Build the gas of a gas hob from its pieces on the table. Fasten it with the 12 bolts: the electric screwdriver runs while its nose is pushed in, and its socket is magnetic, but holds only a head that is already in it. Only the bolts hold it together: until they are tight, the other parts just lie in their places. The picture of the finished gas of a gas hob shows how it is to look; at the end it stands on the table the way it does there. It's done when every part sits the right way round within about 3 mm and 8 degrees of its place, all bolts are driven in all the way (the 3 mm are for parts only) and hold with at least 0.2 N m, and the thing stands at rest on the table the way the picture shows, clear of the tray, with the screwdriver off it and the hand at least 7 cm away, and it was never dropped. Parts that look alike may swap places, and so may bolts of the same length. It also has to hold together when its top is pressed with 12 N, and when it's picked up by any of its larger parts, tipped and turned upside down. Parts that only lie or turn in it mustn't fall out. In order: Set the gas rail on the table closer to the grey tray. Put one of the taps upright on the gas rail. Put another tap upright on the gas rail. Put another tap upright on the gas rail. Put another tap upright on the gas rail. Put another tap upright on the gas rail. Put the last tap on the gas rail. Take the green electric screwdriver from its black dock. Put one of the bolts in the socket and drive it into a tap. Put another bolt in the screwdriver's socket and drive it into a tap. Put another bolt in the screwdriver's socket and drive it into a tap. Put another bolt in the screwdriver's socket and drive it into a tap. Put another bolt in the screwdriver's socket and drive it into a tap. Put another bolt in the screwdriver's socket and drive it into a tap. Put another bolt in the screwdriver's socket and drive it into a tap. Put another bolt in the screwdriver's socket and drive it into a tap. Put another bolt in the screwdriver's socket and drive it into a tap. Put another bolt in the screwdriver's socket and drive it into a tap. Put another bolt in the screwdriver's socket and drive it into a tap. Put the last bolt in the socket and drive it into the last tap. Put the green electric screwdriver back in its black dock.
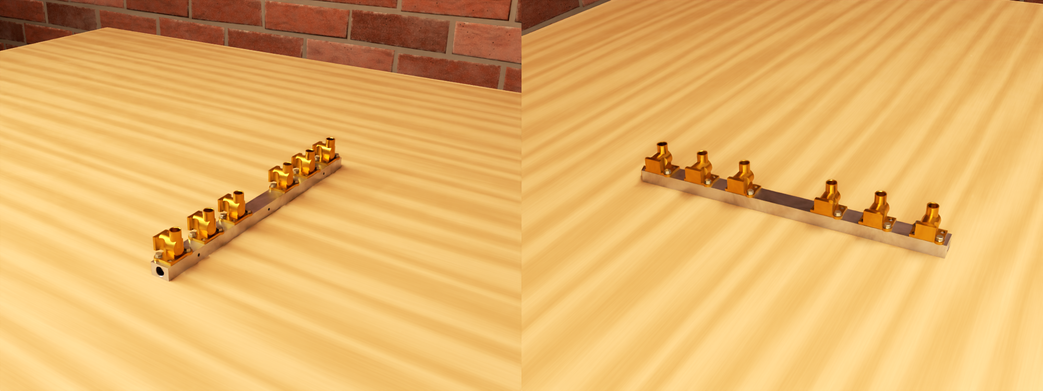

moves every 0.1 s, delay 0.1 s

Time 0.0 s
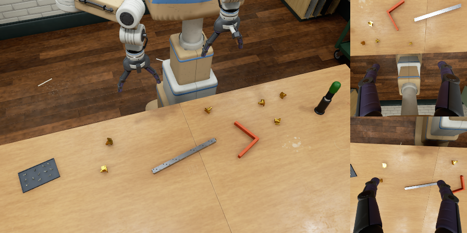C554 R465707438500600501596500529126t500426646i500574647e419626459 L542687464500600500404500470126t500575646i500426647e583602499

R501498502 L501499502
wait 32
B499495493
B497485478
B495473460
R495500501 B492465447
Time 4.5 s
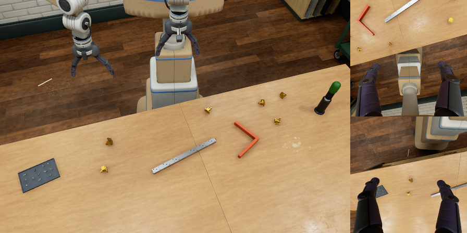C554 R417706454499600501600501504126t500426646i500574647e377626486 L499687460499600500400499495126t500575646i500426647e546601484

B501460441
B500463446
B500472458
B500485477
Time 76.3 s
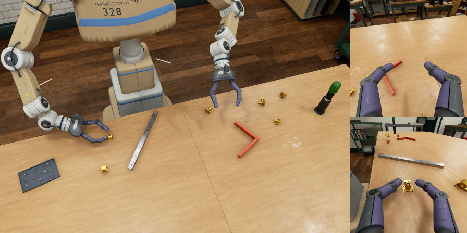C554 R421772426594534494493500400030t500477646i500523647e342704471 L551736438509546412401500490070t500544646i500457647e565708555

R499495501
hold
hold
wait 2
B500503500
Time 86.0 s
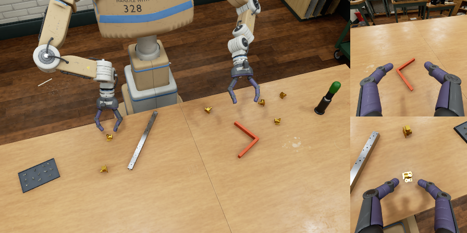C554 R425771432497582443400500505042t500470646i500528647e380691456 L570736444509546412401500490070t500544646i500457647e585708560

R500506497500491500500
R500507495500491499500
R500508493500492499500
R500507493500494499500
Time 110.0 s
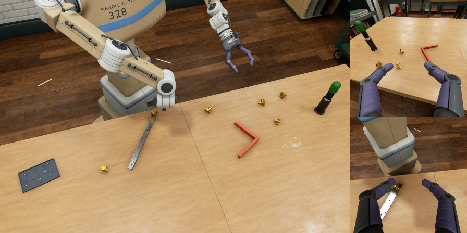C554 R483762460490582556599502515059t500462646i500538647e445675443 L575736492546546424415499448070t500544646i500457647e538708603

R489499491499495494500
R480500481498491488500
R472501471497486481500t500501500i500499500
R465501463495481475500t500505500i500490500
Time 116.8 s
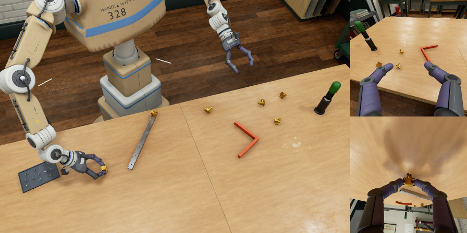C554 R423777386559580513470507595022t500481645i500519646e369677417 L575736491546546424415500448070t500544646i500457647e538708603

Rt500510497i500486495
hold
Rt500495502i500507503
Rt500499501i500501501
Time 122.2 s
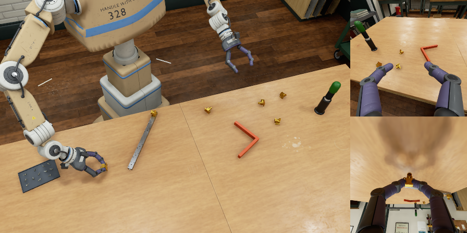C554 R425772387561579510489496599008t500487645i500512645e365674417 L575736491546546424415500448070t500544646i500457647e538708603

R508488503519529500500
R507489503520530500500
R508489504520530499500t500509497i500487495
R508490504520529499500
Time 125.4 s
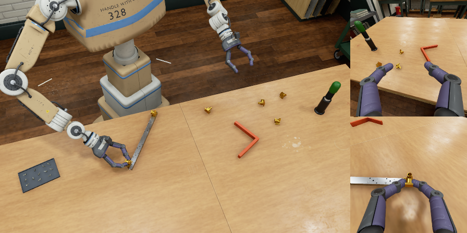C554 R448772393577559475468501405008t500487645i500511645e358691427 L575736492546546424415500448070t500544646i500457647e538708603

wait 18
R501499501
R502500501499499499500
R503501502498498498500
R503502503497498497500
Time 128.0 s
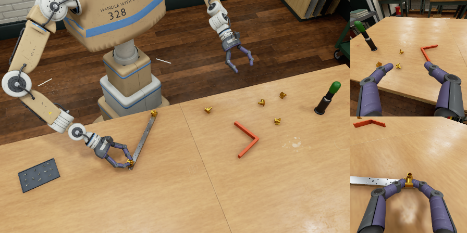C554 R450773393580555475471498404008t500487645i500511645e359693428 L575736492546546424415500448070t500544646i500457647e538708603

hold
Ri500486494
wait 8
R499500500
R499501500
R499502501
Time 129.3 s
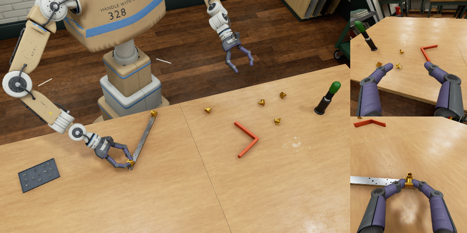C554 R450774393580555475471498404008t500487645i500511645e360694428 L575736492546546424415500448070t500544646i500457647e538708603

R500502501
R500501501
R500500501
R499500501
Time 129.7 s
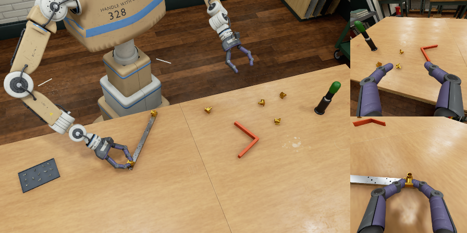C554 R450775393580555475471498404008t500487645i500511645e360695429 L575736492546546424415500448070t500544646i500457647e538708603

hold
hold
R500499501
hold
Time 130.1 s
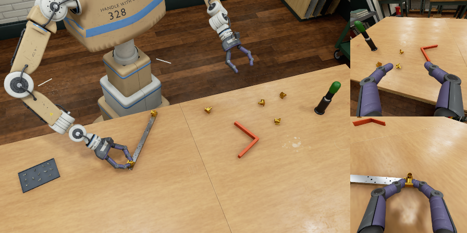C554 R450775393580555475471498404008t500487645i500511645e360695429 L575736492546546424415500448070t500544646i500457647e538708603

hold
Rt500509497
hold
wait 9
Re497509509
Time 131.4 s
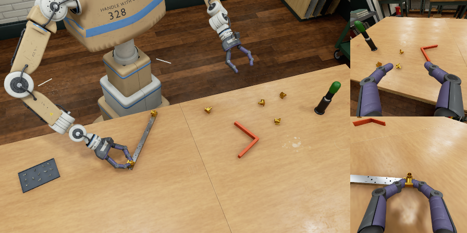C554 R450775393580555475471498404005t500488645i500510645e360695429 L575736492546546424415500448070t500544646i500457647e538708603

hold
R499500501t500508496i500487494
hold
hold
Rt500508497
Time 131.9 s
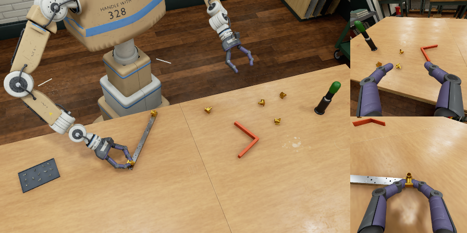C554 R450775393580554474471498404004t500489645i500510645e359697431 L575736492546546424415500448070t500544646i500457647e538708603

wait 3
R499498501500502501500
R499497501499504501500
R499497501498504501500i500486494
R499498501498503501500
R500499500499502500500
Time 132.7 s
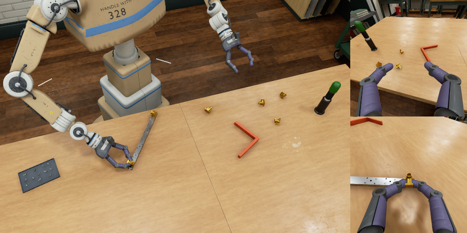C554 R450775393578555471467496406003t500490645i500510645e358697432 L575736491546546424415500448070t500544646i500457647e538708603

R500500500
R500500501
R500501501
hold
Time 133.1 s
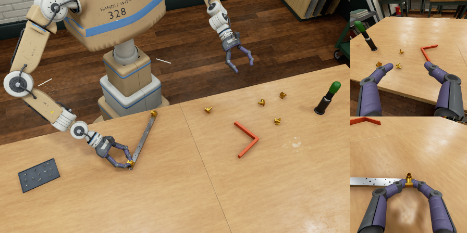C554 R450775393578555469465496406003t500490645i500509645e359698432 L575736492546546424415500448070t500544646i500457647e538708603

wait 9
Rt500506498i500490496
Rt500502499i500497499
Rt500499500i500501500
Rt500496500i500504500
Rt500494500i500506500
Rt500490501i500510500
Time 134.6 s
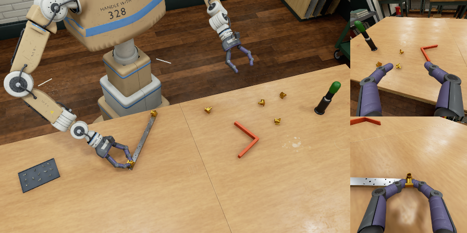C554 R450775393578555469465496406006t500489645i500511646e359698432 L575736492546546424415500448070t500544646i500457647e538708603

Rt500489502i500508501
Rt500490502
Rt500496501
R499498501
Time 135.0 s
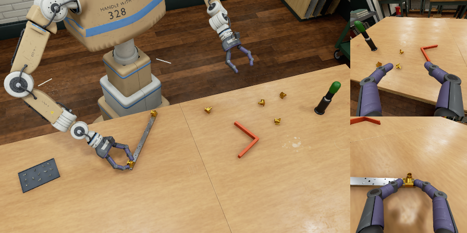C554 R450776393578555469465496406024t500479646i500520646e359698432 L575736492546546424415500448070t500544646i500457647e538708603

R500496501
R500493501t500499501
R500488501t500501500
R498481501
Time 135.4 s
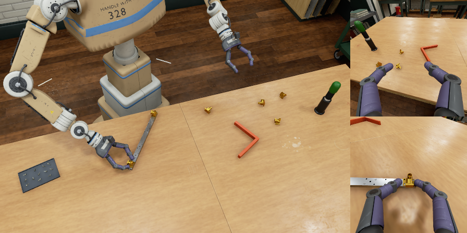C554 R450775393578555469466496406026t500477646i500520646e358697432 L575736492546546424415500448070t500544646i500457647e538708603

R496475502t500494499i500508500
R494474502t500483500i500518500
R494479503t500484500
R496487502
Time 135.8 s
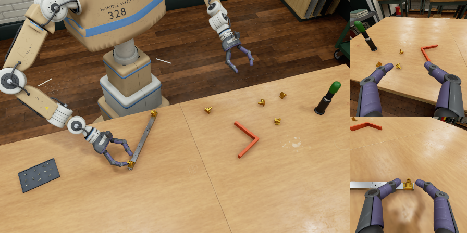C554 R449767394577555469465496406038t500472646i500526647e354692431 L575736492546546424415500448070t500544646i500457647e538708603

hold
hold
hold
hold
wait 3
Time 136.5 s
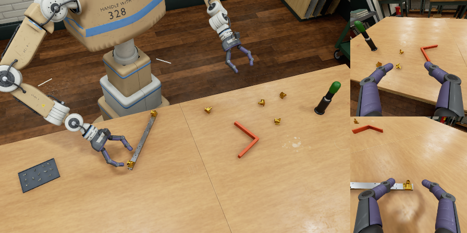C554 R448764394578555469466496406060t500461646i500538646e352689430 L575736492546546424415500448070t500544646i500457647e538708603

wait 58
Rt500499500i500501500
R501495501500501500500i500502500
R504490501500503499500i500501500
R509481501500506498500t500496500i500505500
R514472501499509498500t500496500
R518465500499511497500
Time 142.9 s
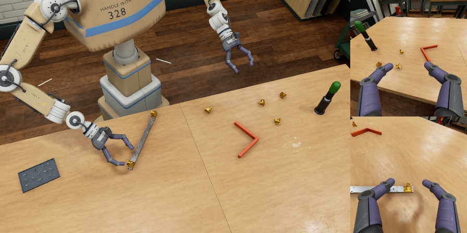C554 R450760394577554466462496408063t500460646i500539646e352689430 L575736492546546424415500448070t500544646i500457647e538708603

R520462500500512496500e506498495
R520462500500512495500
R520462500499512495500
R516468500499510496500
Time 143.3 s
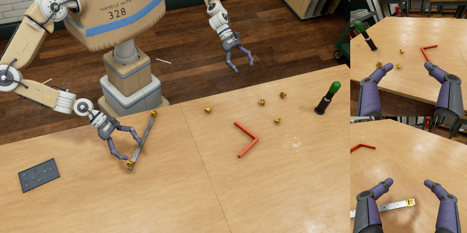C554 R457746393573550454447498415069t500457646i500543646e353688429 L575736492546546424415500448070t500544646i500457647e538708603

R511477500499507498500
R507486500
R502494501500501499500
hold
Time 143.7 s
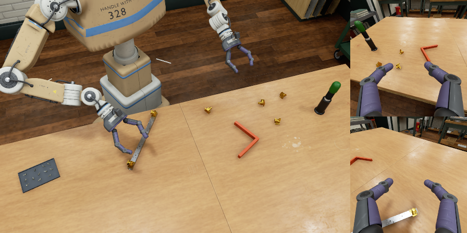C554 R462736393569547445438499421070t500457646i500543646e357690428 L575736492546546424415500448070t500544646i500457647e538708603

R499499501
hold
hold
B500501494
B501502481
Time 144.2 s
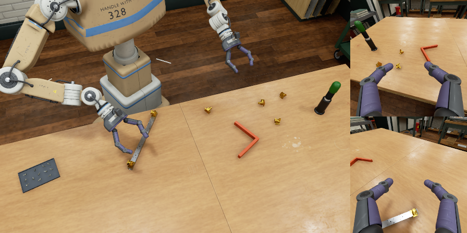C554 R463736393569547445438500421070t500457646i500543646e357690428 L575736492546546424415500448070t500544646i500457647e538708603

B502504465
B502506450
B502507439
B503507430
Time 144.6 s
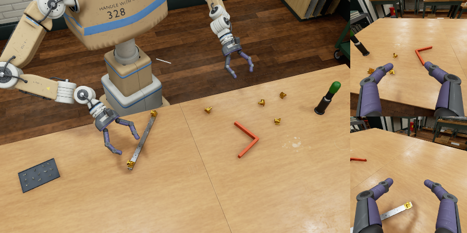C554 R451736391564547440431500427070t500457646i500543646e349690436 L572736480539546421410500456070t500544646i500457647e545708594

B504508427
B504508426
B503508431
B502507442
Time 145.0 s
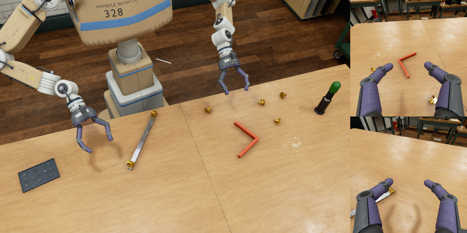C554 R425736392551547428418500443070t500457646i500543646e334690457 L561736454522546414403500475070t500544646i500457647e558708571

B502505453
B502503468
B501502485
hold
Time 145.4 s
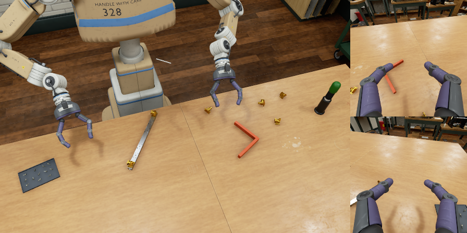C554 R407736396540547421411500454070t500457646i500543646e326690472 L551736439510546412401500489070t500544646i500457647e564708555

hold
hold
hold
hold
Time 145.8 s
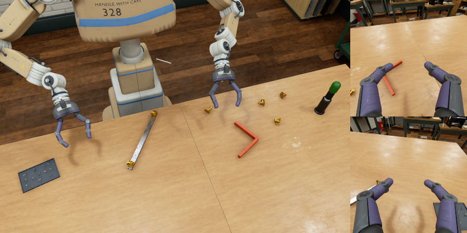C554 R407736396540547421411500455070t500457646i500543646e326690473 L551736438509546412401500489070t500544646i500457647e565708555

hold
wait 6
L500500502500502498500
L500501503501505494500
L499504506502510488500
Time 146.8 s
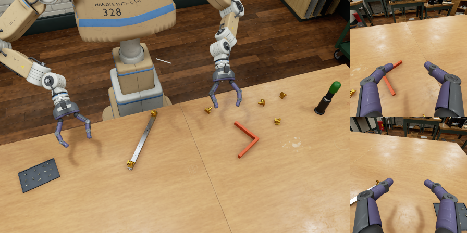C554 R407736396540547421411500455070t500457646i500543646e326690473 L551737438509546412400502491070t500544646i500457647e565707555

L498506508504516481500
L498509510505520477500
L498510510504522474500
L498510510503524474500t500497500i500504500
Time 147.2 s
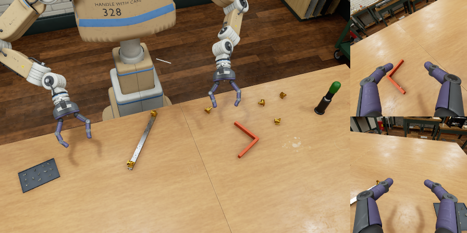C554 R407736396540547421411500455070t500457646i500543646e326690473 L550740441502549413405529514070t500544646i500457647e569703556

L498511511503525473500t500490500i500514499
L498511511503525474500t500485499i500522497
L497511511502525474500t500478496i500530493
L497511511500525474500t500482496i500523494
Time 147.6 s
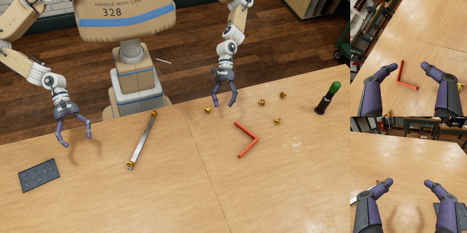C554 R407736396540547421411500455070t500457646i500543646e326690473 L549745445491554416434559545044t500532645i500472645e573697557

L498510511499526474500t500481495i500522493
L498510510499526475500t500486497i500514496
L498511510498526475500t500508504i500485506
L497511510497526476500i500480508
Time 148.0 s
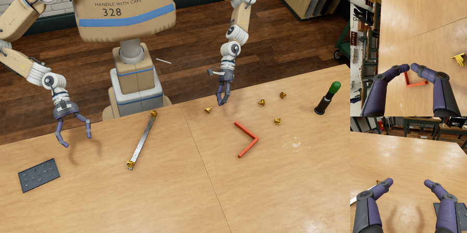C554 R407736396540547421411500455070t500457646i500543646e326690473 L548750449482557420479577560000t500511641i500496638e576693557

L498510510496527476500
L498510511495527476500
L498511511494528476500
L498511511493528477500
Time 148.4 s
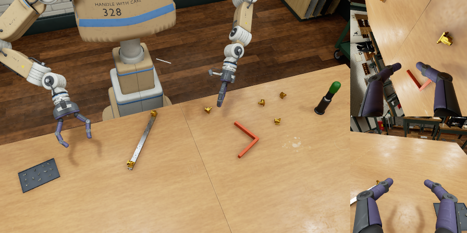C554 R407736396540547421411500455070t500457646i500543646e326690473 L547755453472560425529580553033t500525646i500476646e577690557

L497511510493528478500
L498511510492528478500
L498510510491528479500
L498510510490528479500
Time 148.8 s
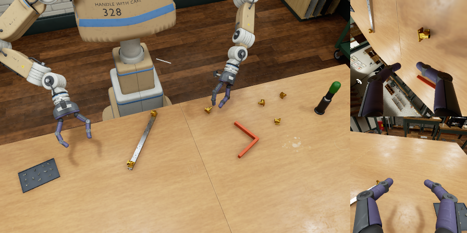C554 R407736396540547421411500455070t500457646i500543646e326690473 L546760457463562431569568524033t500525646i500475647e578689555

L498511511489528479500
L497511511489528480500
L497511510488529481500
L497511510487528482500
